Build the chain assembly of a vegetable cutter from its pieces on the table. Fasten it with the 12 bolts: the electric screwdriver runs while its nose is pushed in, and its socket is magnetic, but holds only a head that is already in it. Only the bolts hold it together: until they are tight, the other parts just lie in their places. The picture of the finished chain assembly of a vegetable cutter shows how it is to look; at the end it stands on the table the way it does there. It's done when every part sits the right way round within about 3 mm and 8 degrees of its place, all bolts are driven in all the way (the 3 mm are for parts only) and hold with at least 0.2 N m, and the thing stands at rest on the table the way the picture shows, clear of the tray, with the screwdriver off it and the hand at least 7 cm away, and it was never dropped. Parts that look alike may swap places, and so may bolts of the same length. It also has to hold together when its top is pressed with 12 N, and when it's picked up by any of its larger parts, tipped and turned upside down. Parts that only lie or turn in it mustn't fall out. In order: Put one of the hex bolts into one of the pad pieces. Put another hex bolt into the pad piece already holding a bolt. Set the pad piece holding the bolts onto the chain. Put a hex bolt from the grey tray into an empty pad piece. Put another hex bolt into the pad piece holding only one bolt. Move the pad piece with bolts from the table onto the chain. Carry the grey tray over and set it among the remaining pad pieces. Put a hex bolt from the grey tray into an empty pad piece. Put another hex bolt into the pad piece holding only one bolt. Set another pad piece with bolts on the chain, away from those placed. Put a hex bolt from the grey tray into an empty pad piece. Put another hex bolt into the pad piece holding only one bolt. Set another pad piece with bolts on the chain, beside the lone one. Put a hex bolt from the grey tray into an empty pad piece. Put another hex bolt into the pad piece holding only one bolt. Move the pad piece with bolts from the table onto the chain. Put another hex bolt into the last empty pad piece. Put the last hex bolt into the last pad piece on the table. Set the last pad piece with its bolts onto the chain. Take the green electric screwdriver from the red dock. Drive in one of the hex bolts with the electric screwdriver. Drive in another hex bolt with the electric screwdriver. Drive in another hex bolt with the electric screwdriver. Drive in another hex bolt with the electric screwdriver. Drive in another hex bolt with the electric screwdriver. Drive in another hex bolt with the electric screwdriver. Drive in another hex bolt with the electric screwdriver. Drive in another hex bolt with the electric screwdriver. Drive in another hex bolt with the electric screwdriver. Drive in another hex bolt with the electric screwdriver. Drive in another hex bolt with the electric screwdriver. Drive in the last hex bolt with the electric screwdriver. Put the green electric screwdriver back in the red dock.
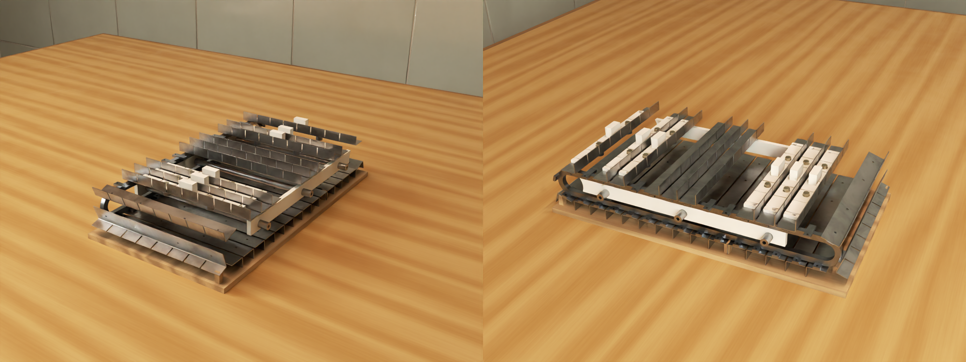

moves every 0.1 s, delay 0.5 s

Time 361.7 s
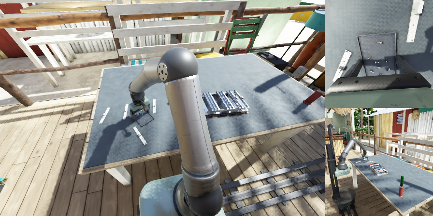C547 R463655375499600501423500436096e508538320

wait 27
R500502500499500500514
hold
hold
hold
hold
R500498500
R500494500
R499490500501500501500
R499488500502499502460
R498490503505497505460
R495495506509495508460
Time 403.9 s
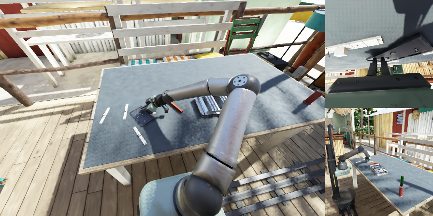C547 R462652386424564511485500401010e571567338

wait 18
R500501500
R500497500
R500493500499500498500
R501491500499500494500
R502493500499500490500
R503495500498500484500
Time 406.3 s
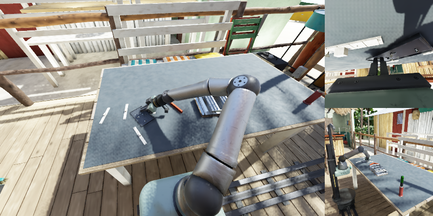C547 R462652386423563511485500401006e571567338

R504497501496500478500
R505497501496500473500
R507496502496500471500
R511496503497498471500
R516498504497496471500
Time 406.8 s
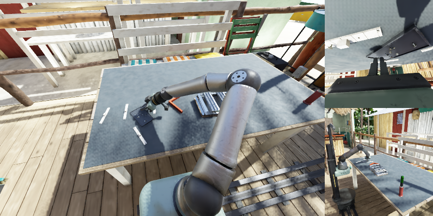C547 R462649386429570510485500401006e565558336

R520499505497494472500
R521500505498493473500
R523501504499492473500
R523501504500492474500
R520502504500494475500e476512507
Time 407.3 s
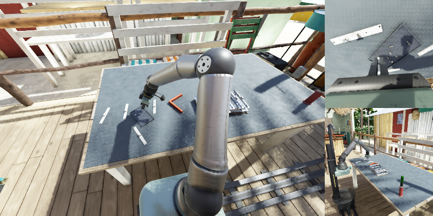C547 R467648387474597503488500401006e527540327

R515503503500495477500
R510505502500497482500
R506506501501499487500
R503508500
R501507500500500498500
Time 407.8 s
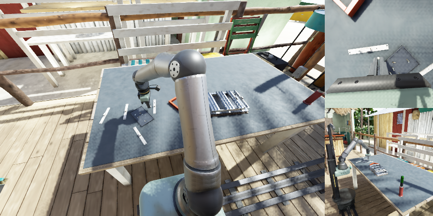C547 R477647389518598500500500400006e514542328

R501505500
hold
hold
hold
hold
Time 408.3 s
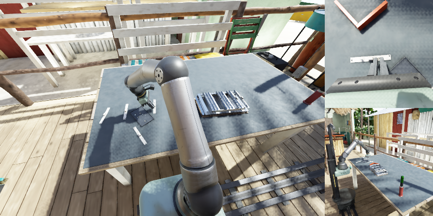C547 R482650389545589502505500400006e505548331

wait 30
R500501500
R499503500
R499505500
R499505500
R500504500
R500503500
hold
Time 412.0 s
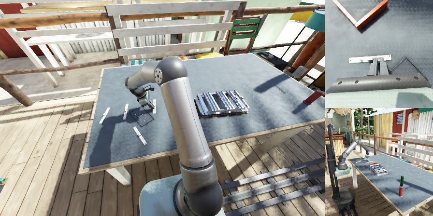C547 R482652389546589502505500400006e504549332

hold
R499501499
hold
R500501499
R502501500
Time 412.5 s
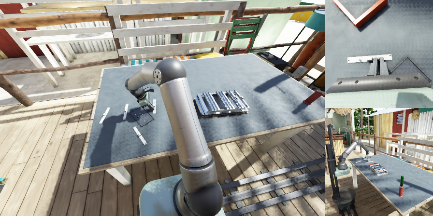C547 R482654389546589502505500400006e504550332

hold
R501502501
hold
R499501501
hold
R499500500
R499501499
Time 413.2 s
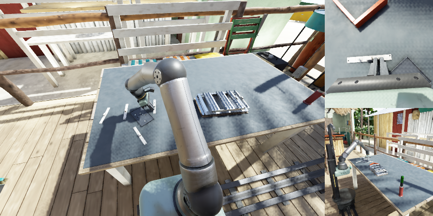C547 R482654389546589502505500400006e504550332

R500501498
hold
R501501499
R501502500
hold
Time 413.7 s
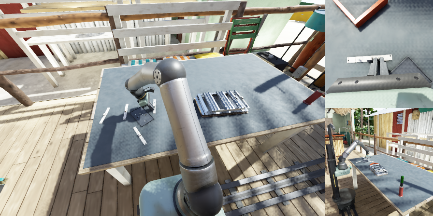C547 R482654390546589502505500400006e504550333

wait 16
R501502500500500500504
hold
hold
hold
R501500501
R501496501
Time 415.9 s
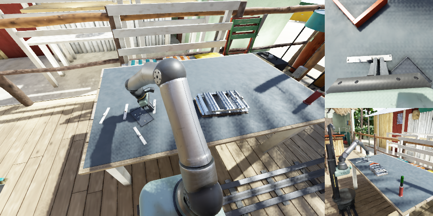C547 R482654389546589502505500400006e504550333

R501491500
R501487500500500501500
R501487503500500505513
R501489506500500511500
R501493509499501516500
R502496511498502521500
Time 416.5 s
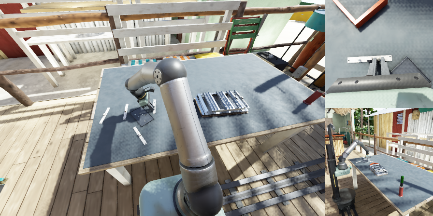C547 R482653389546589502505500400010e504550332

R502497512499502522500
R502498510500501520500
R501500507500500515500
R501500505500500509500
R500500502500501505500
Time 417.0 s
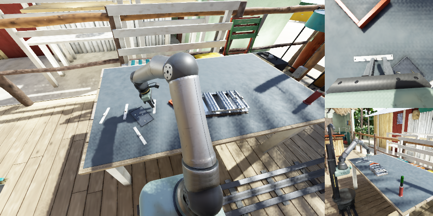C547 R483647393524597500503500400023e515544330

R500501501
hold
hold
hold
hold
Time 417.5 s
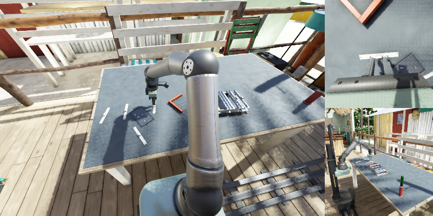C547 R483646397500600500502500400023e525543331

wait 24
R500501500
R500504500
R500507499
R500509499
R500510500
R500508500
R501505500
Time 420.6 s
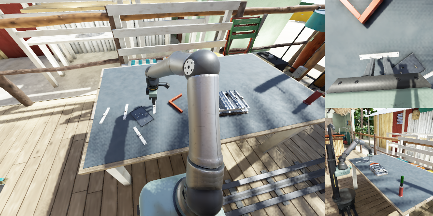C547 R483647397499600500502500400023e526543331

hold
R500501501
R500500500500499500494
R500500500
hold
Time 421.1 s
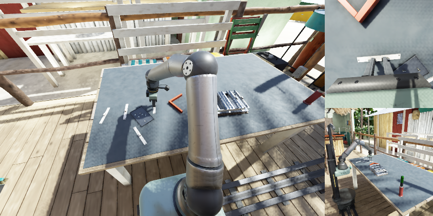C547 R483652396499600500501500400023e525545332

R500500500500500500494
R500500500
hold
hold
hold
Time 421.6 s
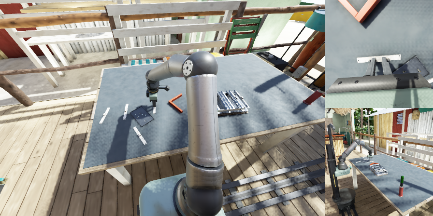C547 R483652397499600500502500400018e525545333

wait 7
R500498500
R500494500
R501488500
R502483500
R508478500
R519473500
R531471500500499500500
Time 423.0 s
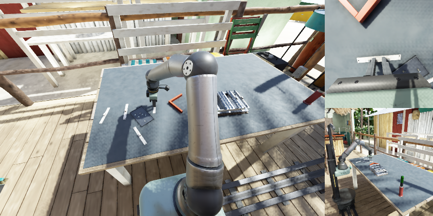C547 R483651397499600500502500400017e526545332

R540475500
R547480500499498500500
R550485500
R551489499500499500500
R551492499500498500500
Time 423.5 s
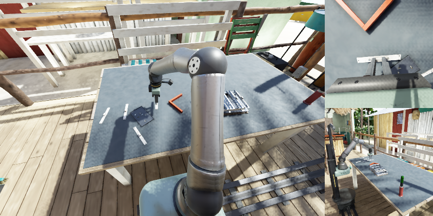C547 R490639397499600501503501400017e528540328

R552493499
R552494500500498500500
R552494500
R552496499500499499500e521501493
R551499498500498499500
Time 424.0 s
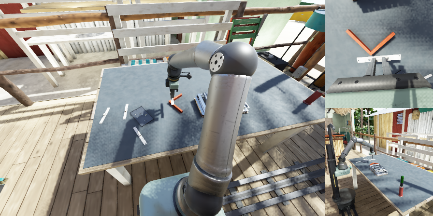C547 R519630397499600500506500400017e541534318

R551500499
R550501500500498500500
R550502500
R545504500500499500500
R534507499
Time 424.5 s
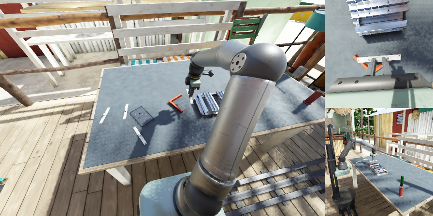C547 R548627396499600500509501400017e552533313

R522509499
R510510500
R503508501
hold
R500501500500499500500
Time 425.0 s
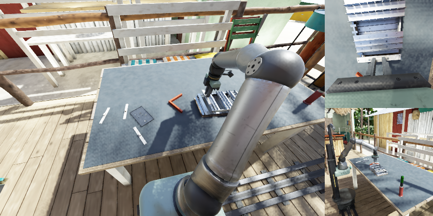C547 R571629396499600500512501401017e561536313

hold
hold
hold
hold
hold
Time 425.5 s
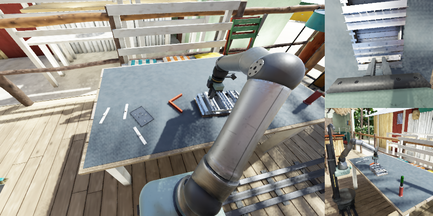C547 R575632396499600501513501401017e564538314

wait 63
R500501500
R500503501
R500504501
R500505500
R500505500
R500505500
R500504500
R500504500
R500504500
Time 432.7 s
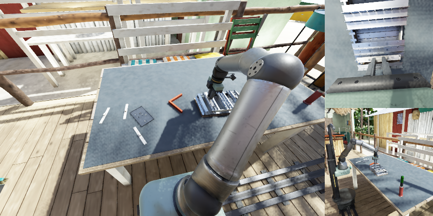C547 R575634397499600500513501401017e564538315

R500505500
R500505500
R499504500
R499503500
R500502500
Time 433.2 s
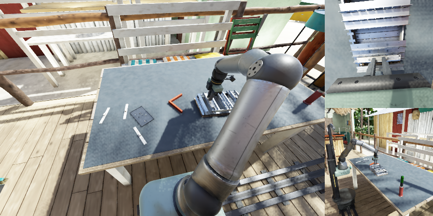C547 R575636397499600501513501401017e564539315

R500502500
R500503500
hold
R500500500
R500500500500500500500
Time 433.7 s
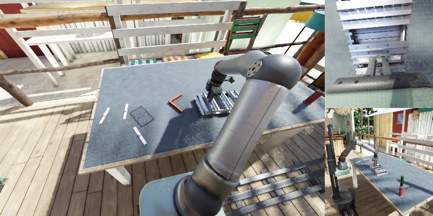C547 R575638396499600501513501401017e565540316

hold
hold
hold
hold
hold
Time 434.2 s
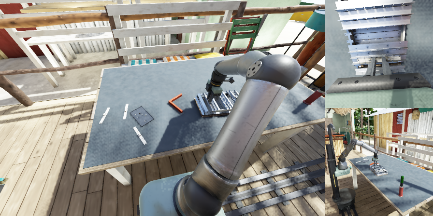C547 R575639396499600500513501401017e565540316

hold
hold
hold
hold
hold
